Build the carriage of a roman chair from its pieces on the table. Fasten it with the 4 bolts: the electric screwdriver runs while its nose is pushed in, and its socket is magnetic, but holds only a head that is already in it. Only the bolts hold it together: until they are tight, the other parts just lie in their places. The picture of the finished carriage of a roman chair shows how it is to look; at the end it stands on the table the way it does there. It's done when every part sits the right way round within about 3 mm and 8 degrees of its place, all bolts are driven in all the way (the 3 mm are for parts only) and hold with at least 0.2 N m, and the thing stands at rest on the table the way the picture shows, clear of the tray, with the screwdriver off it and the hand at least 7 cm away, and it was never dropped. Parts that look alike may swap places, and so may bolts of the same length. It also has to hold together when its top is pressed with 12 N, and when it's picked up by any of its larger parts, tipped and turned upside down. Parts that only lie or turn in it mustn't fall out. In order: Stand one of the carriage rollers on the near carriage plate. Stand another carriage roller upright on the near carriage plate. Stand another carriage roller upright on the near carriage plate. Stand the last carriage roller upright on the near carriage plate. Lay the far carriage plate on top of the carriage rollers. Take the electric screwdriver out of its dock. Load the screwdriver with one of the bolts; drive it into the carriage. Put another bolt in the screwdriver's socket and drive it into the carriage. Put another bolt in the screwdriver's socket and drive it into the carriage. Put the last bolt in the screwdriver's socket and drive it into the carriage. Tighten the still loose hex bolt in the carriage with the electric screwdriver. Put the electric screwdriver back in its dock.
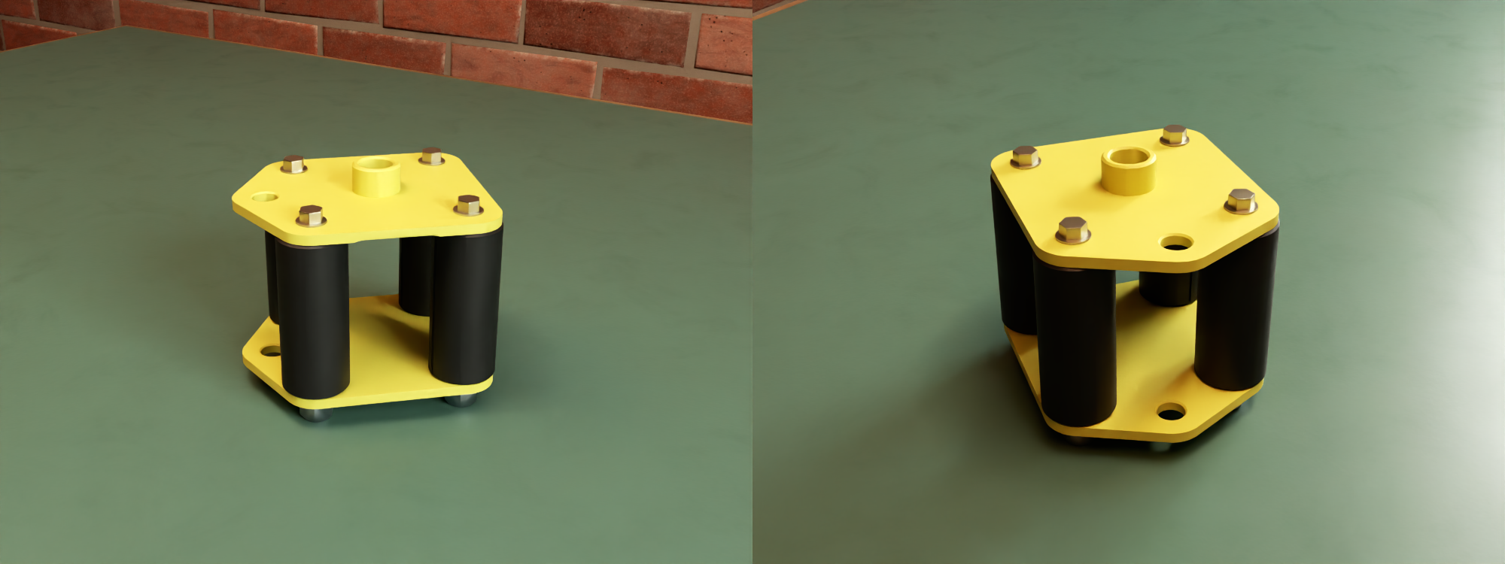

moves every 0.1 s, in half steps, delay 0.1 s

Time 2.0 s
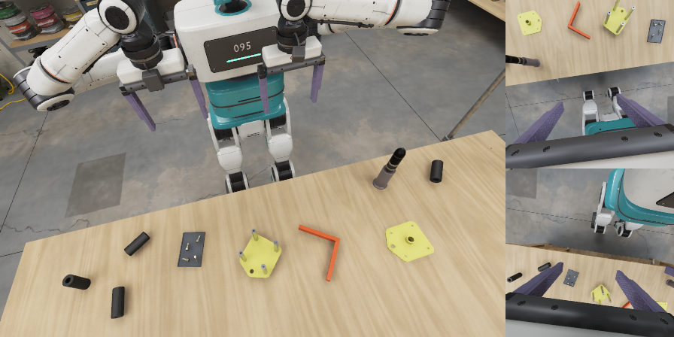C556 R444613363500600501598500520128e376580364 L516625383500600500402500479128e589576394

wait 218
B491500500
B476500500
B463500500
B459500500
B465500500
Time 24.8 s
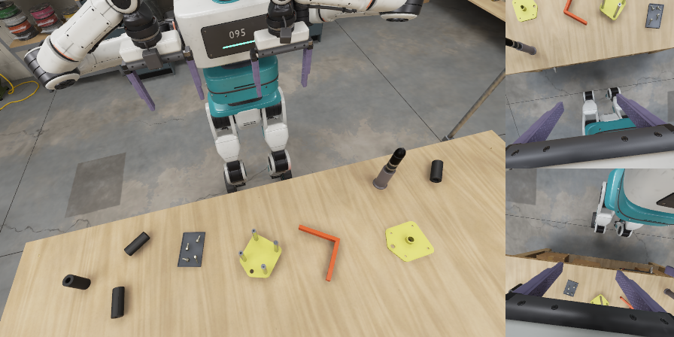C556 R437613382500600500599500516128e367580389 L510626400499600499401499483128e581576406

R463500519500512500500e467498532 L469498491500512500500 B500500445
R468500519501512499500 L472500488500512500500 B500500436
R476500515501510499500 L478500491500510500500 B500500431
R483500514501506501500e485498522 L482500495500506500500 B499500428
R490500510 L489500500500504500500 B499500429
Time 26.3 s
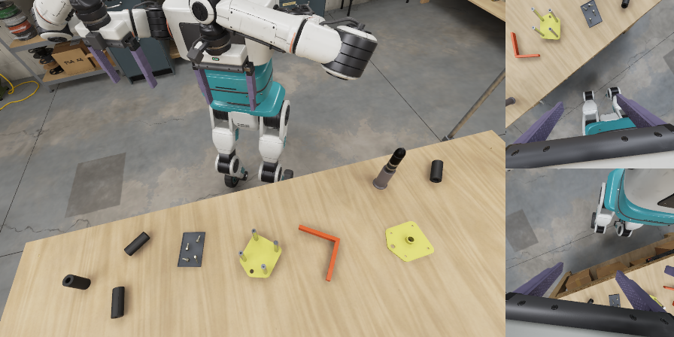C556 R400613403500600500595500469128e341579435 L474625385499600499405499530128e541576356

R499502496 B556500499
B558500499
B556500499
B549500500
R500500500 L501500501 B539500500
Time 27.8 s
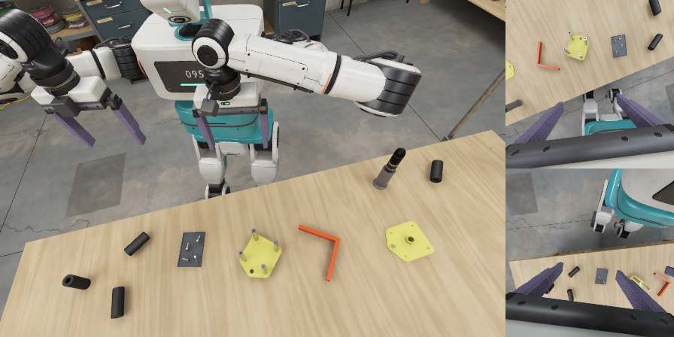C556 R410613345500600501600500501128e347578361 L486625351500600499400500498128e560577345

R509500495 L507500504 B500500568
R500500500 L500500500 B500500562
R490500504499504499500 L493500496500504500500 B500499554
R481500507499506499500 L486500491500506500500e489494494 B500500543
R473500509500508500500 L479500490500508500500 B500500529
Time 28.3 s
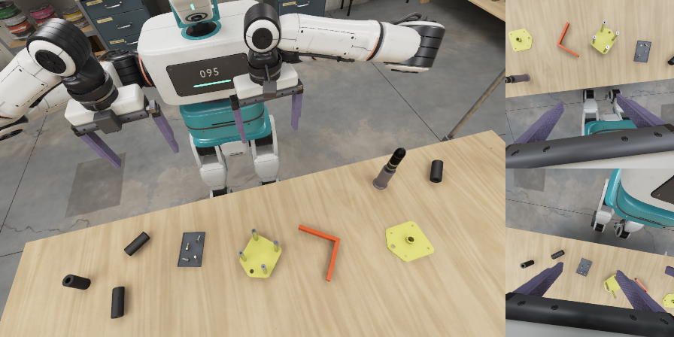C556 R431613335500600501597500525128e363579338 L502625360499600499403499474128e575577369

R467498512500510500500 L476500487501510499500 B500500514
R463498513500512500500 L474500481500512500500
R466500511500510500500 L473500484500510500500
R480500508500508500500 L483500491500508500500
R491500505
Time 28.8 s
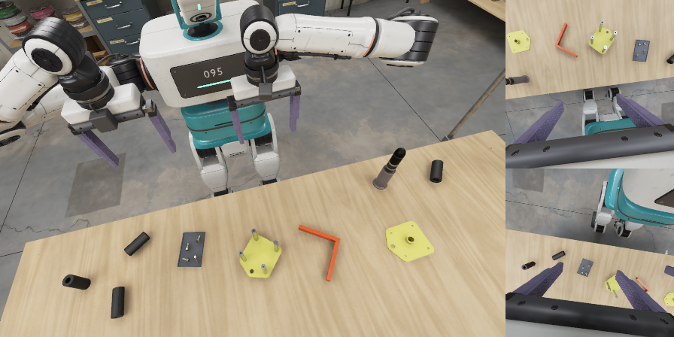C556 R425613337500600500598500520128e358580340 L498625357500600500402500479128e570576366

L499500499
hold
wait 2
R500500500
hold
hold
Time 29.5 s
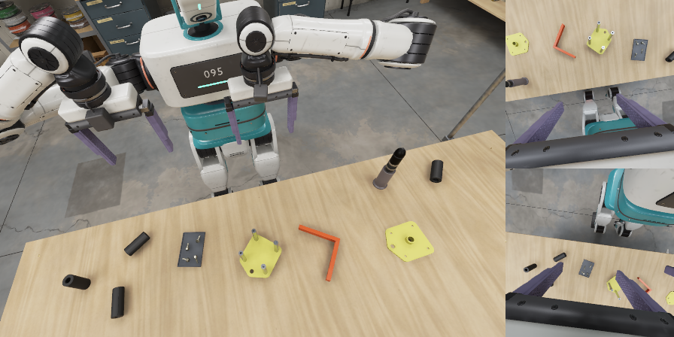C556 R425613337500600500598500519128e358580340 L498625357500600500402500481128e570577366

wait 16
R500500500500500500460
R495512491497500500460e489502508
R483528480494500500460e473506521
R471546464492498497500e454510536
R463560450487498495500
R457568444485498495460e447538543
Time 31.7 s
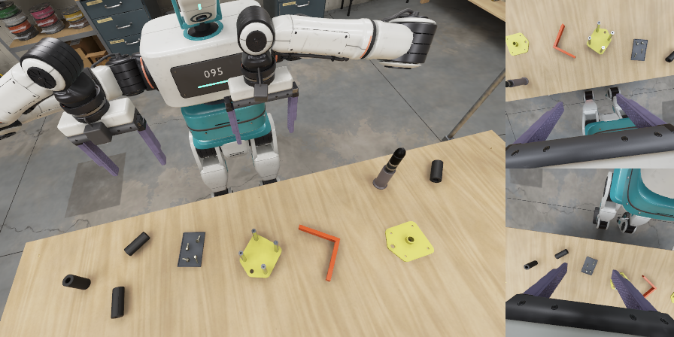C556 R419622330502600494598500520088e349583346 L498625357500600500402500481128e570576366

R457570444486498497468
R459568445486498497500
R460564450486498497500
R463558453486498497500
R467552457486500497500
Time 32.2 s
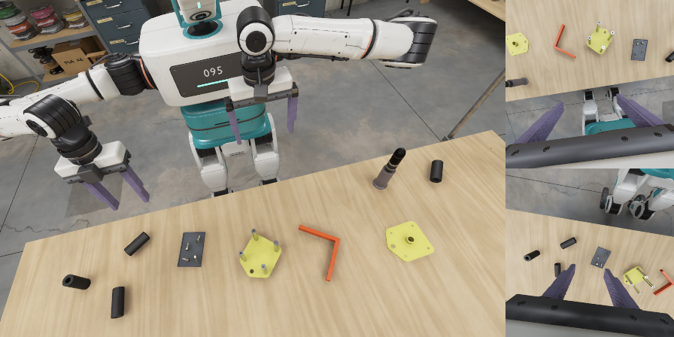C556 R408640315505598482598499522056e338594358 L498625357500600500402500481128e570576366

R467554454486500497500
R464562448486498497500
R462568443486498497500
R460570441486498497500
R461564448486500497500
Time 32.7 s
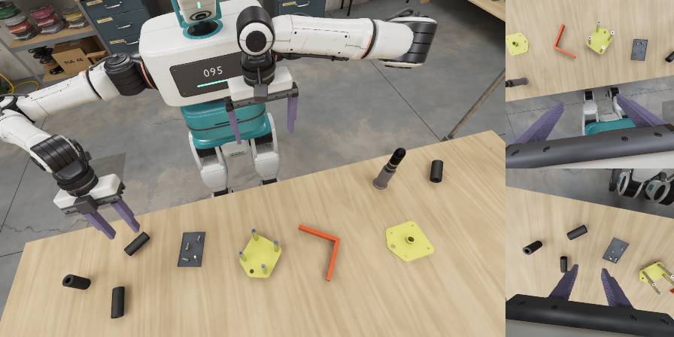C556 R398658301508595470597499523056e333599368 L498625357500600500402500481128e570576366

R464554457486500497500
R464552457486498497500
R463558453486498497500
R461562448486500497500
R460566444486500497500
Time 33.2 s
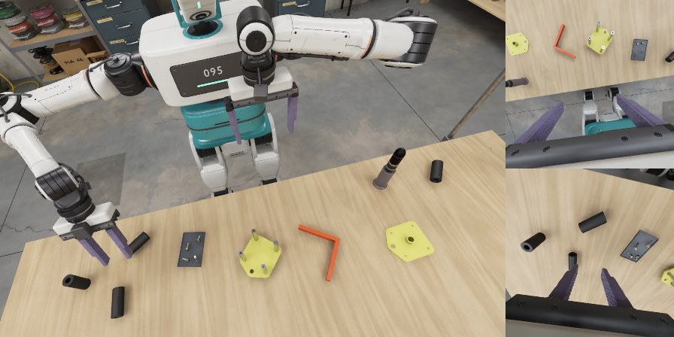C556 R389672290511591460597499524056e331601373 L498625357500600500402500481128e570576366

R460568444486498497500
R459568448485498495500
R464556457486500497500
R472540465490500498500
R485524478
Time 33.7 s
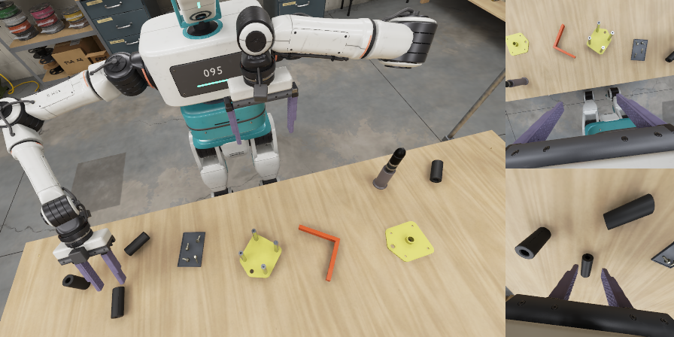C556 R377690276514585449597500526056e332605371 L498625357500600500402500481128e570576366

hold
hold
hold
hold
R500500500499500499500
hold
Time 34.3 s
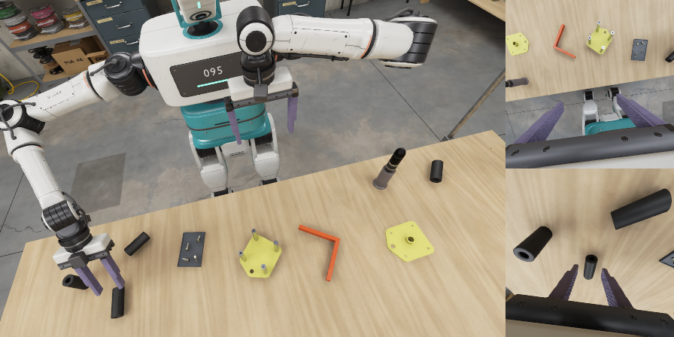C556 R377691275514584448597500526056e332605370 L498625357500600500402500481128e570576366

hold
hold
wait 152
R500488500501502499500
R500468503503506497500
R500464506509518489500
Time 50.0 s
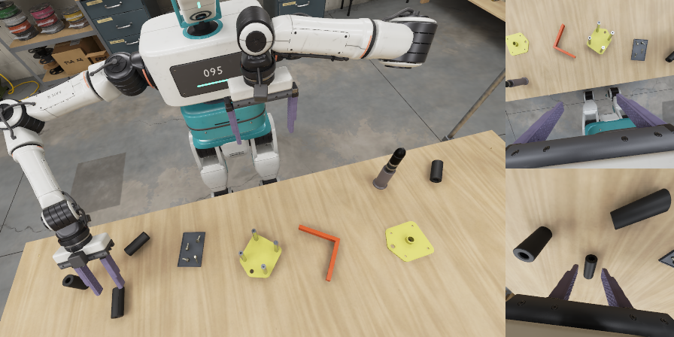C556 R377689275514584448597498524056e331604371 L498625357500600500402500481128e570576366

R500480508516536476500
R500498511522546471500
R500506514525550468500
R500504514525552471500
R501504516526552472500
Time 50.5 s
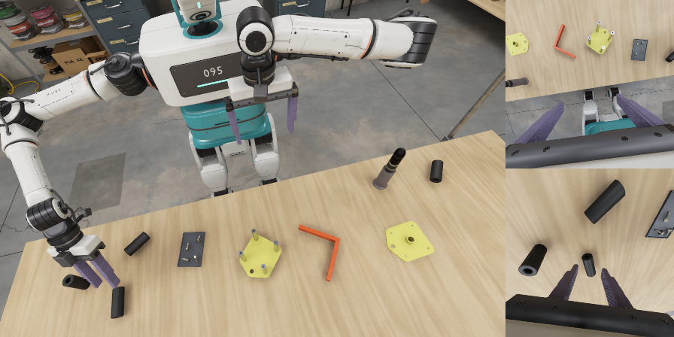C556 R376686277517588456597477490056e331604371 L498625357500600500402500481128e570576366

R500506514526554472500
R498506516526554475500
R498504516526554478500
R501504516526554478500
R501506516527554479500
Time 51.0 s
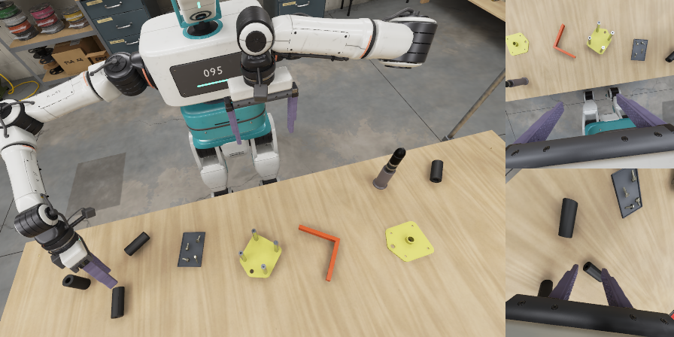C556 R376687282521593470566464434056e333604369 L498625357500600500402500481128e570576366

R500506517529554481500
R498504516529556484500
R498504516527556485500
R501504516529556486500e505496487
R500504514530556488500
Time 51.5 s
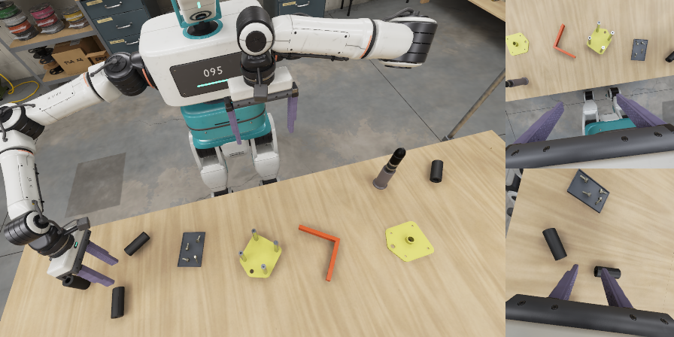C556 R376689286525596484516479403056e334605366 L498625357500600500402500481128e570576366

R500502514529556489500
R500504517530556491500
R500504514531558492500
R500504514531558495500
R501504516531556498500
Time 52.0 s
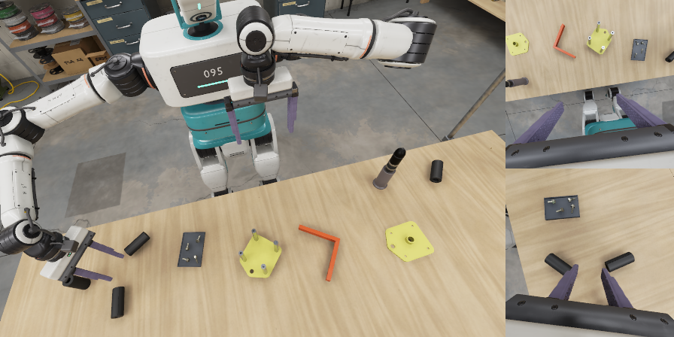C556 R376689290529596497462509408056e336606362 L498625357500600500402500481128e570576366

R501502516531556498500
R498500516533556499500
R497502514531556501500
R500502514532556502500
R500502517534556504500e510496482
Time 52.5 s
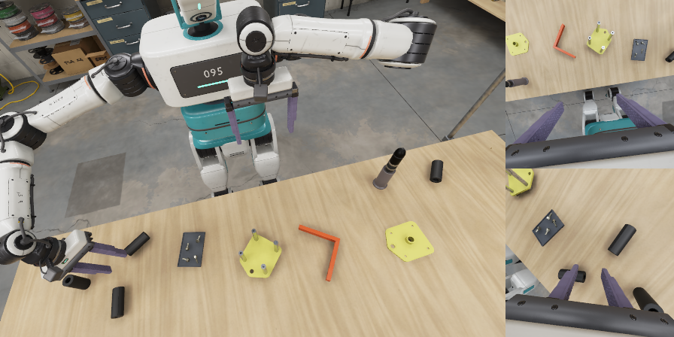C556 R375690295532594510422532447056e338607358 L498625357500600500402500481128e570576366

R501502516534554506500
R500500514534554509500
R498502516534554509500
R498504516535554511500
R500502514535552513500
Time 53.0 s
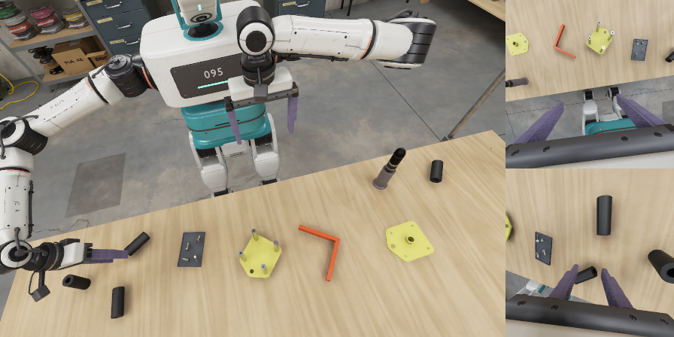C556 R375690299535591524406535505056e341607354 L498625357500600500402500481128e570577366

R500502514534552515500
R500502514535552516500
R501502516535550516500
R500502514532544516500
R500502511525536515500
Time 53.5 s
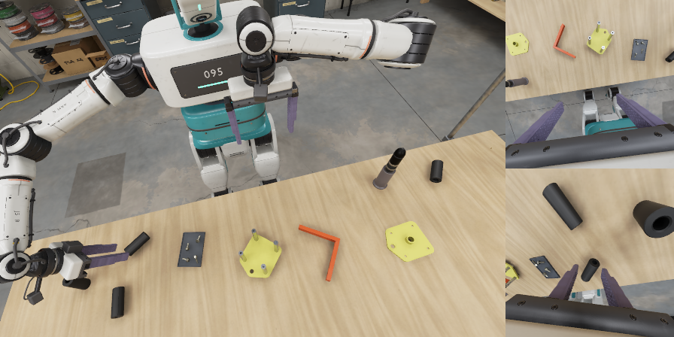C556 R376691304537586536419512557056e345609349 L498625357500600500402500481128e570577366

R501500507517524509500
hold
hold
hold
hold
hold
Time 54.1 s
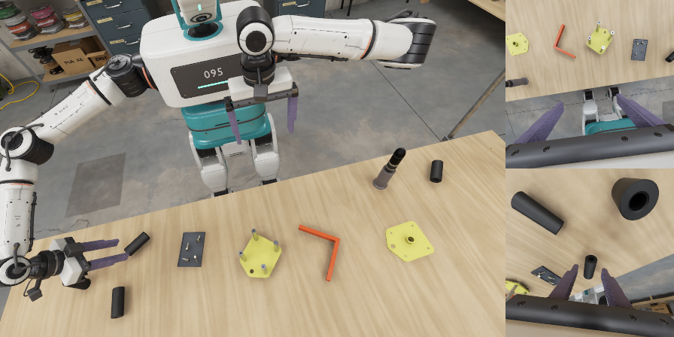C556 R376691305538584539427501568056e346609348 L498625357500600500402500481128e570577366

hold
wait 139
R499484499
R493464496497498500500
R480448485487486501500
R467438474477474502500
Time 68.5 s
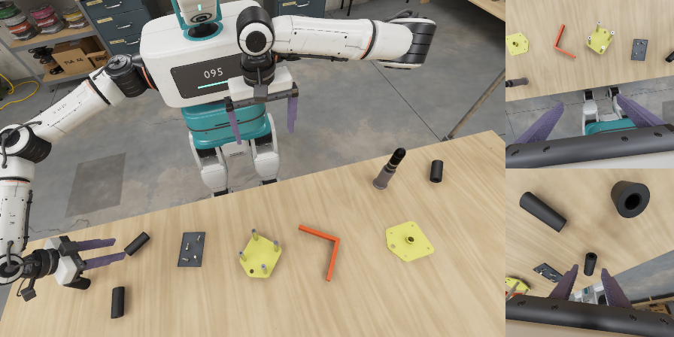C556 R374684303536585537424504565056e344606350 L498625357500600500402500481128e570577366

R454450464469464502500
R444472456465456504500
R443490452465452506500
R444498454467452509500
R450500459473458509500
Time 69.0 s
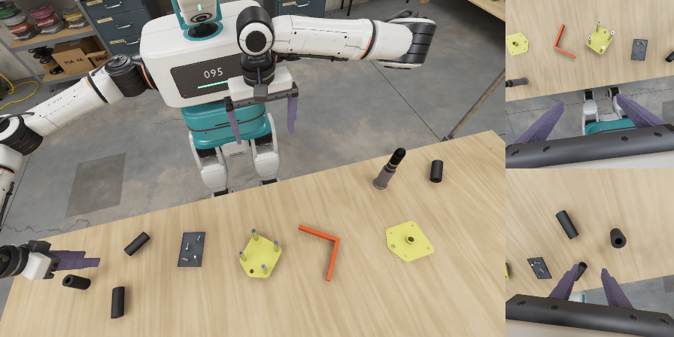C556 R359677292520596520405514526056e342602352 L498625357500600500402500481128e570577366

R455502465477464511500e494490506
R454506464477462511500
R450508462477458514500
R454508467480462514500
R464506474484470512500
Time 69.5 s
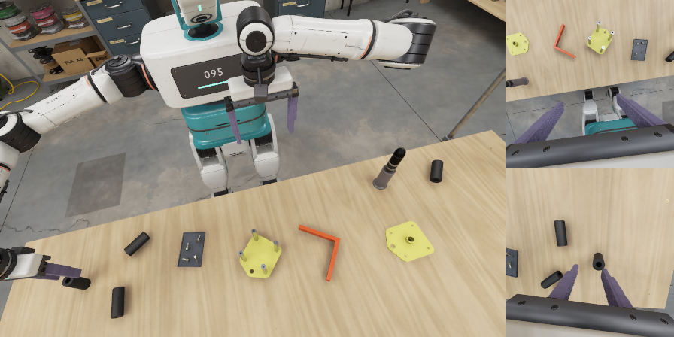C556 R346678282504600504401505488056e341601354 L498625357500600500402500481128e570577366

R478504485490482507500
R492502494
R499500499
hold
hold
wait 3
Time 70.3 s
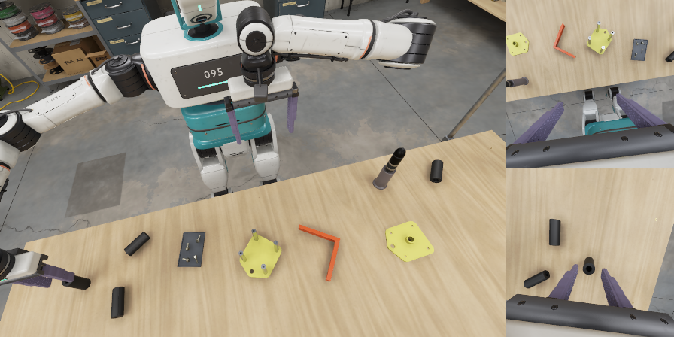C556 R343679280501600500402501480056e340601355 L498625357500600500402500481128e570577366

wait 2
R500502500
R500520503
R500538506
R500544506
R500540503
R500536503
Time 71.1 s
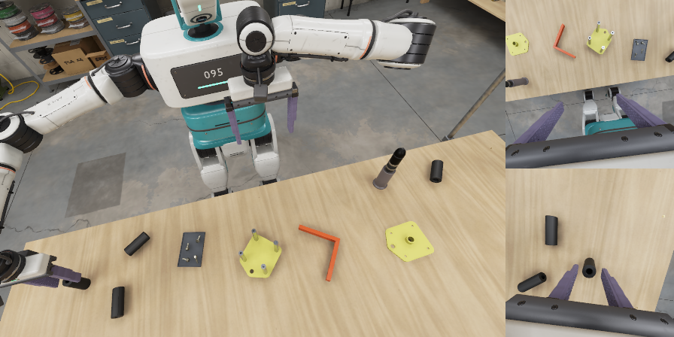C556 R343688281501600500402501480056e340604354 L498625357500600500402500481128e570577366

R501532501
R500520500
hold
hold
R500500500500500500460
R500500500500500500460
